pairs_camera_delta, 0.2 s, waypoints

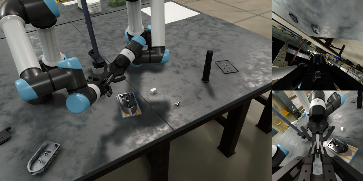R -146 -36 1069, 22 -30 93, 81 59 0, 13. L -140 -44 1114, -55 76 -33, 81 58 -1, 7. Camera 865, -5 -78 -62

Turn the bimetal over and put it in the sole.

R: position x=+0 y=+0 z=+0 rotation rx=-0.2 ry=+0.0 rz=+0.0 grip=+4 | L: position x=+0 y=+0 z=+0 grip=-7
